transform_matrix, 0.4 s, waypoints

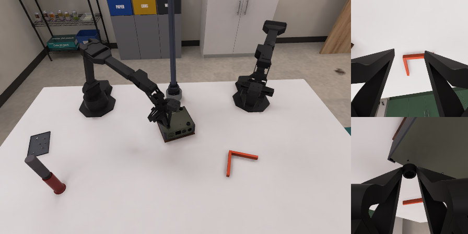R 334 -34 106, 19 30 -94, -85 53 0, 18. L 305 347 184, 22 -12 -97, 45 89 -1, 40. Camera 974 6 810, -70 0 -71, 2 100 -2
right matrix: -0.497 -0.847 0.189 0.334 -0.792 0.532 0.299 -0.034 -0.354 -0.001 -0.935 0.106; gripper: 0.018
left matrix: -0.865 0.451 0.220 0.305 0.435 0.892 -0.120 0.347 -0.250 -0.008 -0.968 0.184; gripper: 0.040

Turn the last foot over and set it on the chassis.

right matrix: -0.495 -0.847 0.196 0.336 -0.789 0.532 0.306 -0.037 -0.364 -0.003 -0.932 0.096; gripper: 0.015
left matrix: -0.866 0.450 0.219 0.305 0.434 0.893 -0.121 0.347 -0.250 -0.010 -0.968 0.184
